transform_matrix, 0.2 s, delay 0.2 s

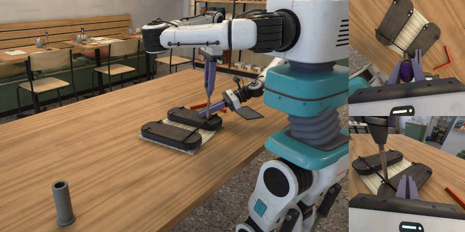R 438 121 59, 45 79 -43, 87 -49 1, 7. L 376 140 206, 0 1 -100, 94 -35 0, 32. Base. Camera -483 880 565, 76 -51 -40, -55 -83 0
right matrix: 0.207 0.871 0.446 0.438 0.377 -0.492 0.785 0.121 0.903 0.006 -0.430 0.059; gripper: 0.007
left matrix: 0.347 0.938 0.001 0.376 0.938 -0.347 0.005 0.140 0.005 0.000 -1.000 0.206; gripper: 0.032
base: 0.000 0.000 0.000

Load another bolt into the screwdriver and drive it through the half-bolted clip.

right matrix: 0.219 0.869 0.444 0.438 0.389 -0.495 0.777 0.119 0.895 0.002 -0.447 0.053; gripper: 0.009
left matrix: 0.347 0.938 0.001 0.376 0.938 -0.347 0.005 0.140 0.005 -0.001 -1.000 0.206; gripper: 0.000
